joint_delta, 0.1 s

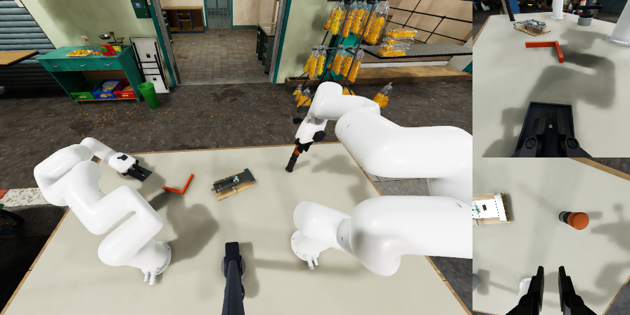R joints -27 -29 19 132 9 76 -30, 399 -352 292, -1 0 -100, 29 -96 0, 21. L joints -46 70 16 52 14 111 -148, 513 538 34, -35 -79 -50, -91 41 0, 14. Camera -83 -6 805, 65 -5 -76, -8 -100 0

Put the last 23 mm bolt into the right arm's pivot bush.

L501508499494499499499500
